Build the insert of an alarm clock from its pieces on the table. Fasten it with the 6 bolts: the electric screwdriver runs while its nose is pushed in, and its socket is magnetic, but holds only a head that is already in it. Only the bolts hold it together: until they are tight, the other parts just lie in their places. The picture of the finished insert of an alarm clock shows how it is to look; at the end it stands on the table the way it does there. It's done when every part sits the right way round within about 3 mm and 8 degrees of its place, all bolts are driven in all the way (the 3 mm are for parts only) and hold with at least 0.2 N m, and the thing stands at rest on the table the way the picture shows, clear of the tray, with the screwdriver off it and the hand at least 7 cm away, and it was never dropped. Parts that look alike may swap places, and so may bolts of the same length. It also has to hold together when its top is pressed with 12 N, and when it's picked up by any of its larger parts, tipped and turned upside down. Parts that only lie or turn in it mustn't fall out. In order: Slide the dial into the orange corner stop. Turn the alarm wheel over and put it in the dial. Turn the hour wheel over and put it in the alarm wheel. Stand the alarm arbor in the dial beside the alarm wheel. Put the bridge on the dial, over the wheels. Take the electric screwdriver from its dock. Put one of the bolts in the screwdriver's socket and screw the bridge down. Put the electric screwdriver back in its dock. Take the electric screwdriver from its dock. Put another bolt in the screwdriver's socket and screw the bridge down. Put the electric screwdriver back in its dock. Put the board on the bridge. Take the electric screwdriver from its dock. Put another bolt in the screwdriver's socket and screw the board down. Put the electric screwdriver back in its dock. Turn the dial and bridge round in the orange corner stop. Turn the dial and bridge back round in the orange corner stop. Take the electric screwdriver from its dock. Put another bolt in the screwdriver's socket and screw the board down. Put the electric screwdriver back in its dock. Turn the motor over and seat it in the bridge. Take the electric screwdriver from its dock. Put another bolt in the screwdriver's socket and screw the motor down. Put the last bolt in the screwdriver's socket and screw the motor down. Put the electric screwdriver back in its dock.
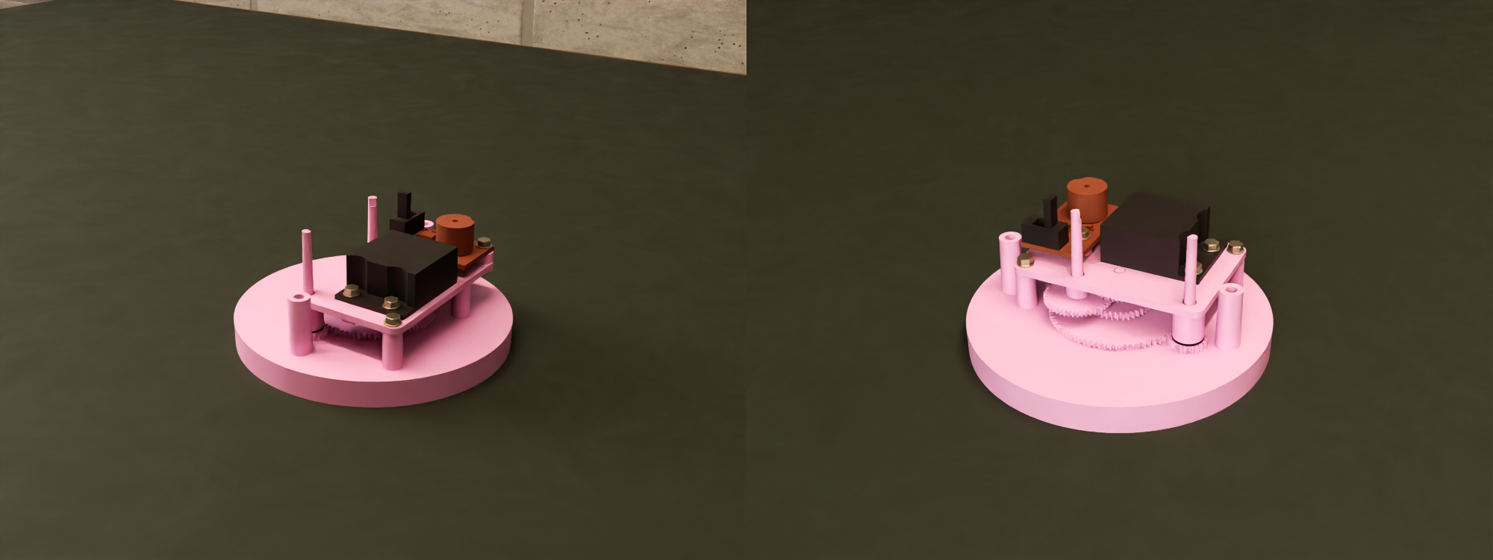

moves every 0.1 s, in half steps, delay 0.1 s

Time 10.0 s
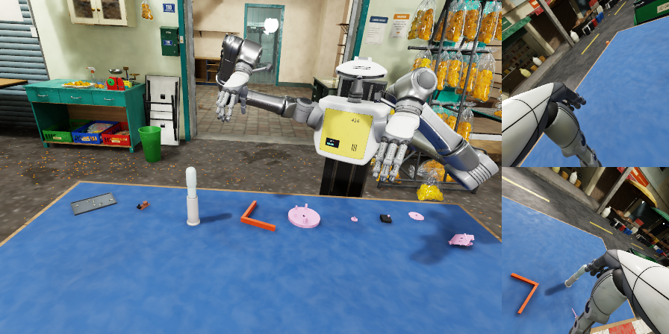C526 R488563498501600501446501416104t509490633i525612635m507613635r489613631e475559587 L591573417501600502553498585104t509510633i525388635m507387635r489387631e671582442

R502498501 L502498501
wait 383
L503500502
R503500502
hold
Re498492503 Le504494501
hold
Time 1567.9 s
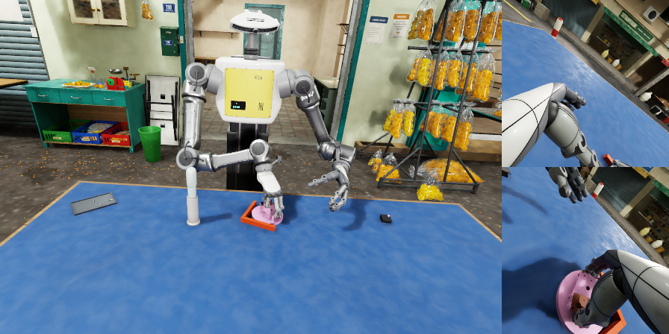C526 R525648474496600501537503407064t512512634i526593635m507591636r489544566e438624527 L568623462415536462454483587104t509510633i524389635m507388635r489386631e605628589

R501498496500534500500
R500498497500534500500r500500502e535502505
R501500498499534502500t500502500
R501498498499534502500
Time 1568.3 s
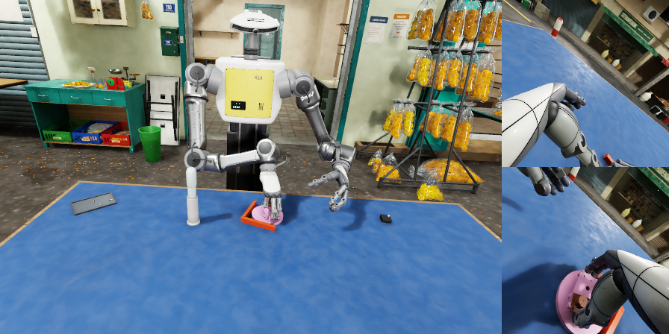C526 R525648473497600502512503401065t512511634i526594635m507591636r489544568e446626530 L568623462415536462454483587104t509510633i524389635m507388635r489386631e605628589

R500498497500534500500r500500501e530492492
R501498496500532500500e519484477
R501498496500526500500m499500500r500500501e514482476
R500498497500520500500e511484481
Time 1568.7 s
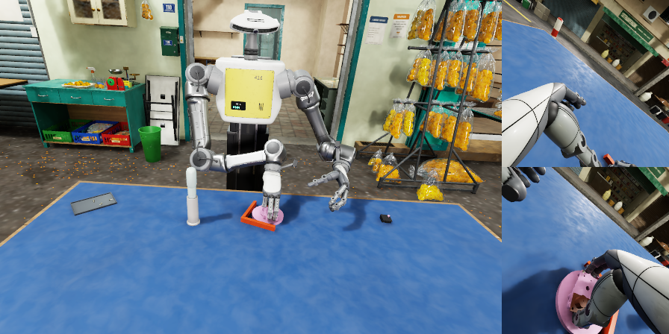C526 R526648472497600503487503401065t512511634i526593635m507590635r489544569e452624529 L568623462415536462454483587104t509510633i524389635m507388635r489386631e605628589

R499498502499512502500
R499498502
R499498502500502500500
hold
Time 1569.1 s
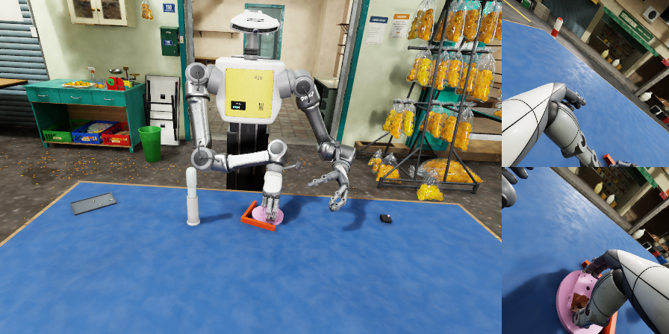C526 R526648471497600503479502402065t512511634i526594635m507591636r489544569e454623526 L568623462415536462454483587104t509510633i524389635m507388635r489386631e605628589

hold
Rr500500501
hold
hold
Rt500501500
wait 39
Rt500501500i500499500e497494490
R499498502t500499500i500499500
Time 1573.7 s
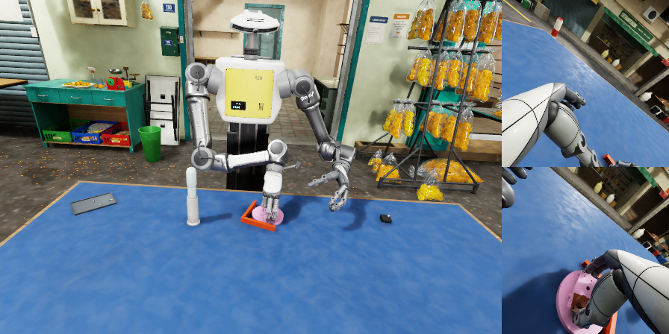C526 R526648471497600503479502402065t512511634i526594635m506591636r489544570e454623527 L568623462415536462454483587104t509510633i524389635m507388635r489386631e605628589

Ri500501500m500501500e495492487
Rt500499500
Rt500499500i500502500m500502500
Rt500498500i500502500m500503500
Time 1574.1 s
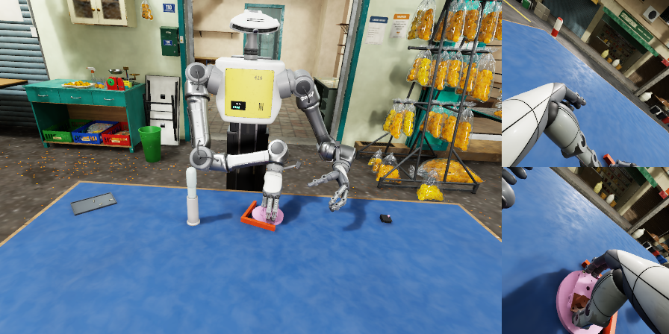C526 R526648471497600503479502402067t512510634i526595635m506591635r489544570e453621524 L568623462415536462454483587104t509510633i524389635m507388635r489386631e605628589

Rt499495500i500506500m500507500
Rt499492500i500510500m500513500r500500501
Rt498489500i500512500m500517500
Rt498490500i500508500m500516499
Ri500502500
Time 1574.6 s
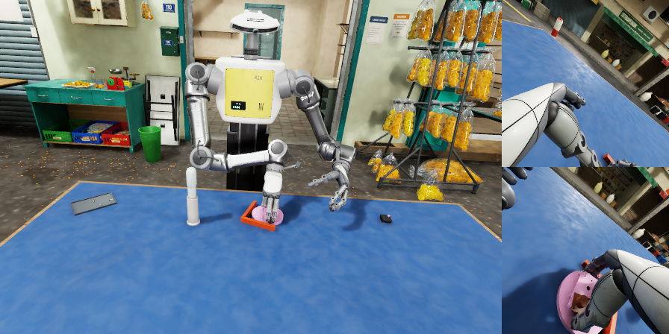C526 R526648471497600503479502402086t511502634i526605635m507603636r489544571e453621524 L568623462415536462454483587104t509510633i524389635m507388635r489386631e605628589

Rm500500499
Rm500495500
R499498502m500495501e498492489
hold
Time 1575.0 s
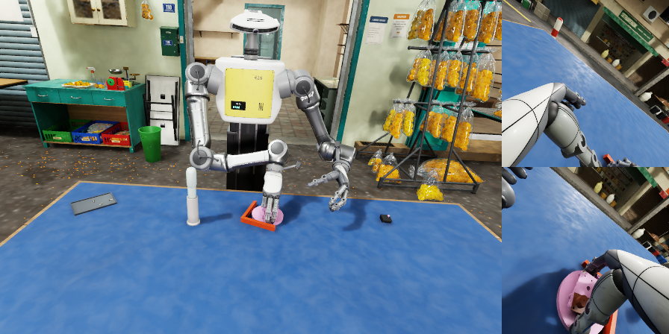C526 R526648471497600503479502402097t509495634i526607635m507610635r489544571e453621524 L568623462415536462454483587104t509510633i524389635m507388635r489386631e605628589

R500498500
Rm500499500
R502500501m500499500
R503496500m500499500e501494491
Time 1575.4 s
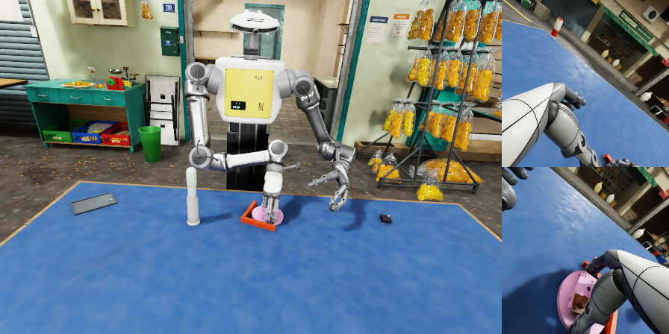C526 R526648471497600503479502402096t509495634i526607635m507608635r489544571e453620523 L568623462415536462454483587104t509510633i524389635m507388635r489386631e605628589

R503492500e500488483
R500484500e496482478
R499474502e497482476
R497462500
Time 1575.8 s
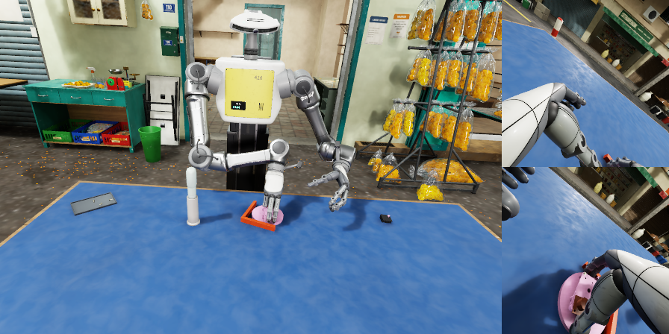C526 R527646471497600503479502402096t509495634i526607635m507607635r489544571e452618520 L568623462415536462454483587104t509510633i524389635m507388635r489386631e605628589

R498452503503498500500
R499450504502492501500t500501499i500496500m500497500
R498460503500486500500t501505499i500492500m500493500
R494474501501478498500t501508500i500490500m500490500
